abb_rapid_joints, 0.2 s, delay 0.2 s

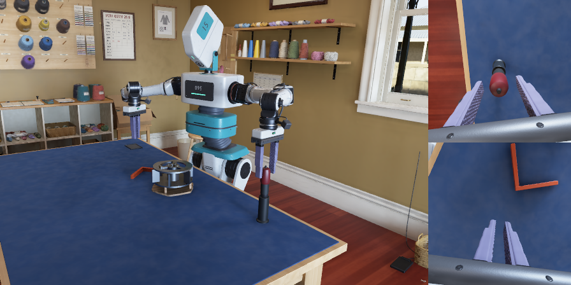R joints 70 54 -64 120 -95 104 -37, 390 -230 168, 0 1 -100, 98 18 0, 17. L joints 106 68 -107 52 96 -92 67, 464 623 197, 0 0 -100, 99 -12 0, 66. Torso joints 349. Base. Camera 1505 1232 622, -75 -61 -26, -64 77 3
T_ROB_R: MoveAbsJ [70.4,54.0,-64.1,119.9,-95.0,103.9,-37.4], vmax, fine, tool0;
T_ROB_R: g_MoveTo 16.6;
T_ROB_L: MoveAbsJ [106.0,67.7,-107.2,52.3,96.2,-91.7,66.7], vmax, fine, tool0;
T_ROB_L: g_MoveTo 66.4;
Set_torso [348.7];
Set_base [0.0,0.0,0.0];

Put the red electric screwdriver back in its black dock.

T_ROB_L: MoveAbsJ [112.9,64.9,-105.4,48.0,93.4,-100.4,65.1], vmax, fine, tool0;
